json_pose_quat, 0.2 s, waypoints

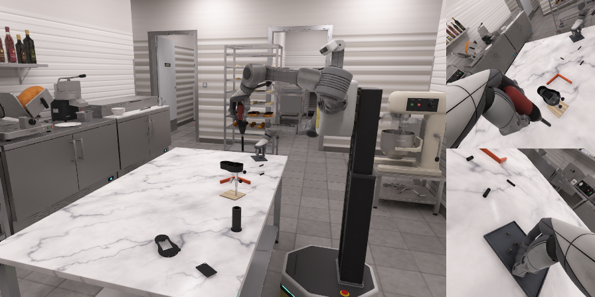R 524 -550 766, 0 0 -100, 68 74 0, 0, tips 19 45 122, 20 57 123, 7 48 69, -11 46 61. L 466 372 1210, -1 -2 -100, -76 65 -1, 26, tips 15 -30 134, 27 -75 136, 6 -70 135, -11 -68 131. Base. Camera 140 1751 1424, 28 -93 -24, -96 -29 0
{"right": {"position": [0.524, -0.550, 0.766], "rotation": [0.001, -0.362, -0.932, 0.000], "gripper": 0.000, "thumb": [0.019, 0.045, 0.122], "index": [0.020, 0.057, 0.123], "middle": [0.007, 0.048, 0.069], "ring": [-0.011, 0.046, 0.061]}, "left": {"position": [0.466, 0.372, 1.210], "rotation": [0.008, 0.421, -0.907, 0.010], "gripper": 0.026, "thumb": [0.015, -0.030, 0.134], "index": [0.027, -0.075, 0.136], "middle": [0.006, -0.070, 0.135], "ring": [-0.011, -0.068, 0.131]}, "base": [0.000, 0.000, 0.000]}

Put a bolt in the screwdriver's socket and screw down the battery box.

{"right": {"thumb": [0.019, 0.049, 0.121], "index": [0.020, 0.053, 0.121]}, "left": {"position": [0.468, 0.370, 1.206], "rotation": [0.009, 0.419, -0.908, 0.010], "gripper": 0.011, "thumb": [0.020, -0.070, 0.116], "index": [0.021, -0.041, 0.121], "middle": [0.007, -0.063, 0.133]}}
